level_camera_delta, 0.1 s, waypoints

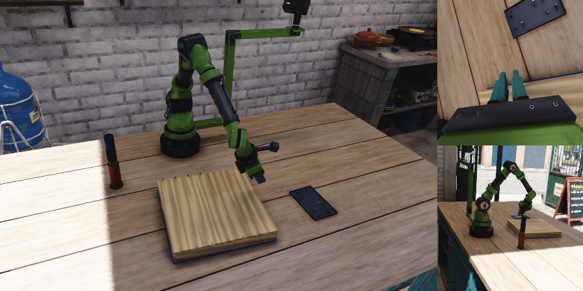R 172 665 835, 43 86 28, 25 19 -95, 14. Camera 751, 3 55 84, 100 -5 0

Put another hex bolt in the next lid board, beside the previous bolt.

R576506483504489465500
